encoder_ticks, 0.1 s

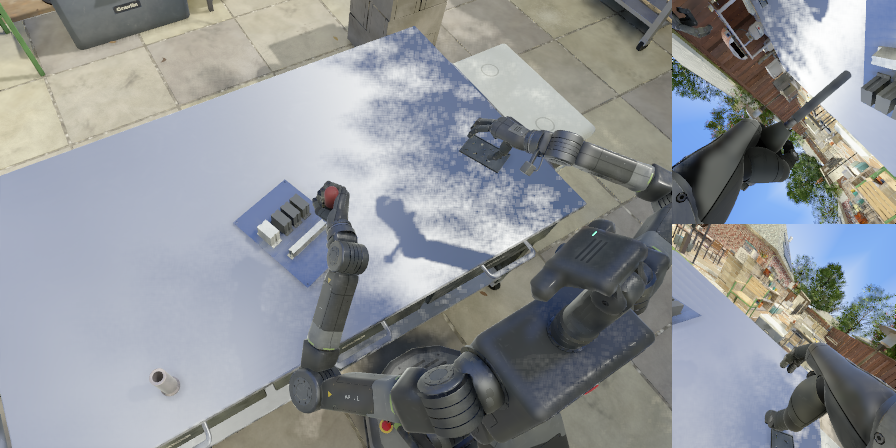R joints 69 77 -59 121 54 -44 39, 520 -289 257, 41 11 -91, 87 24 42, 66, tips 15 6 124, 24 87 125, 6 87 125, -10 41 66, -21 40 59. L joints 38 33 -24 121 18 -57 -64, 589 203 289, 93 34 -10, -33 94 13, 0, tips 35 -62 104, 20 -35 71, 5 -34 71, -9 -29 68, -21 -28 66. Torso joints 256. Base. Camera 26 509 1244, 41 -28 -87, -50 -86 4
2834,2929,1376,3419,2666,1545,2494,66,15,6,124,24,87,125,6,87,125,-10,41,66,-21,40,59,2485,2427,1772,3427,2257,1402,1324,0,35,-62,104,20,-35,71,5,-34,71,-9,-29,68,-21,-28,66,256,0,0,2048

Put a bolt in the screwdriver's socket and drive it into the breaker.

2834,2929,1376,3420,2666,1545,2495,66,15,7,124,23,86,125,6,87,125,-10,40,65,-21,40,59,2487,2427,1772,3428,2260,1397,1326,0,34,-65,102,20,-44,56,5,-45,55,-10,-39,47,-23,-41,47,256,0,-46,2049
